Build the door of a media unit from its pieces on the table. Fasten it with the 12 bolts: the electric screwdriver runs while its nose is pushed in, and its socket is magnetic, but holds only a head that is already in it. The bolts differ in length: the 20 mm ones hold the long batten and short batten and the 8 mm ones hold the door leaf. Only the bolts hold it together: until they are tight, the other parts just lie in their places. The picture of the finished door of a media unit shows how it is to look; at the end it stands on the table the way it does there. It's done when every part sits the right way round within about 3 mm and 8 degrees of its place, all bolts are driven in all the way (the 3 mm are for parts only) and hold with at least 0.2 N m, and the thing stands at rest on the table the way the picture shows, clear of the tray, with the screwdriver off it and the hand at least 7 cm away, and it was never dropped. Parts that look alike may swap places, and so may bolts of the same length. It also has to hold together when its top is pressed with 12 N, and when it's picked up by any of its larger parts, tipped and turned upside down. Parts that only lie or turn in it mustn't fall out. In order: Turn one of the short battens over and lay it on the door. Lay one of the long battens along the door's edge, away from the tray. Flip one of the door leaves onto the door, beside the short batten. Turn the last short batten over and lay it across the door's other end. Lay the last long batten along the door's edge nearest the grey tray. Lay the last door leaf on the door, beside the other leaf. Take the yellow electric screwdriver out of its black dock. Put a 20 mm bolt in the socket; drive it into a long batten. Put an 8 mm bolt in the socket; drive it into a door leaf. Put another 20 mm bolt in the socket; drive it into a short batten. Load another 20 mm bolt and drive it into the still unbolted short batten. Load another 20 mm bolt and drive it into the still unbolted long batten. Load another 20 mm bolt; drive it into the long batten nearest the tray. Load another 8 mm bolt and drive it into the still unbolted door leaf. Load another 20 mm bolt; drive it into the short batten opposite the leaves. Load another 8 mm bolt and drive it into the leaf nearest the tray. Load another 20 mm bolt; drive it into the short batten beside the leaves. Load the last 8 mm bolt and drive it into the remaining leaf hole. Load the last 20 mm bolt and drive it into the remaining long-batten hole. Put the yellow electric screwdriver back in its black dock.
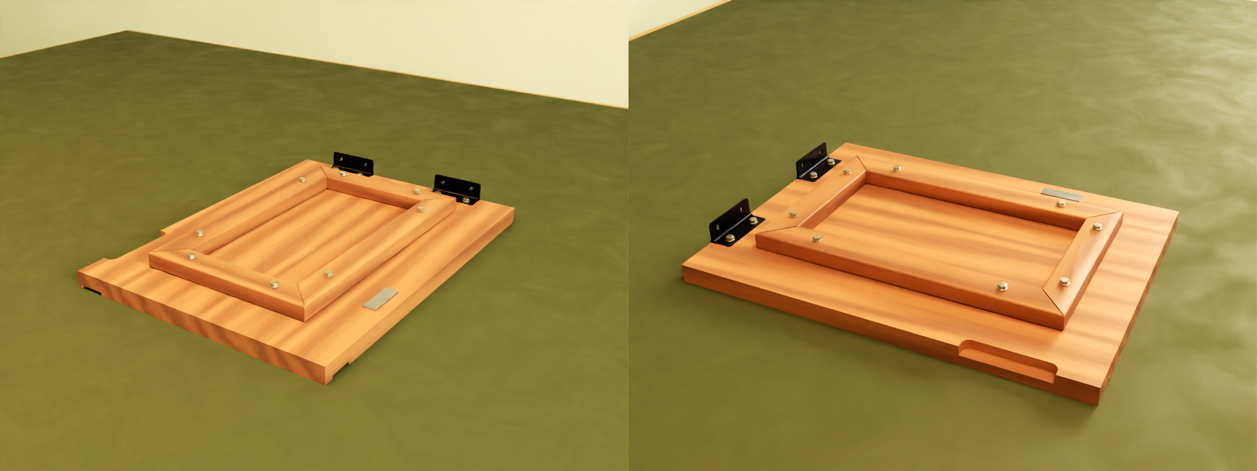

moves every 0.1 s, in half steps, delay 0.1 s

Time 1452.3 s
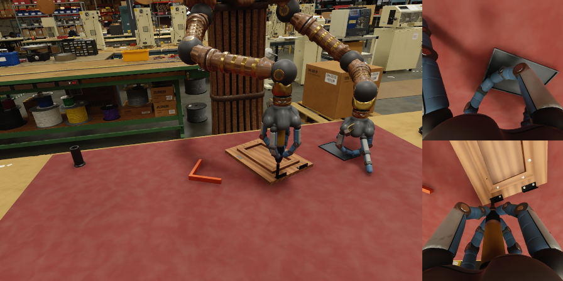C526 R559620455501600499581499441024t500479677i523500677m501522677r480502678e481537525 L649650494500600500400500504000t500508662i646500658m500492662r355500658e681570594

Rt499526483 Li493500506r508500506
Rt499526483r534497476 Li494500505r506500505
Rt499526483 L500500502i493500505r507500505
Rt499526483 L500496502m500503499r508500506
Rt499526483 L500488502i495500504r506500504
